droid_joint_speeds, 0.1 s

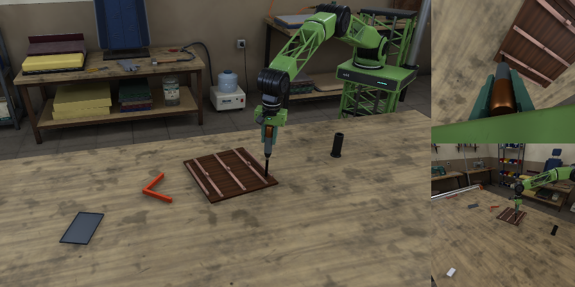R joints -3 65 47 0 67 162, 1147 65 192, 0 0 -100, 36 -93 0, 30. Torso joints 700. Base. Camera 2155 711 874, -64 -58 -50, -67 74 -1

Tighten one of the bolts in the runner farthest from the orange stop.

[0.00, 0.00, 0.00, 0.00, 0.00, 0.00, 0.81, 0.000, 0.000, 0.000, 0.00]
